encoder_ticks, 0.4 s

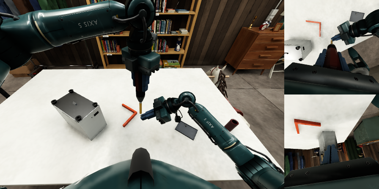R joints 26 26 -33 105 -101 73 -50, 416 -10 183, -1 83 -56, -100 -1 0, 2. L joints 105 15 -85 94 -75 98 37, 416 3 374, 1 0 -100, -68 -73 -1, 34. Torso joints 441. Base. Camera 112 -1 614, 73 -1 -69, -1 -100 0
2340,2342,1669,3245,904,2883,1483,2,3240,2221,1083,3114,1192,3160,2471,34,441,0,0,2048

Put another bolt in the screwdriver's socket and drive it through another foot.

2340,2343,1669,3245,904,2882,1483,0,3231,2223,1076,3123,1184,3151,2475,0,442,0,0,2048
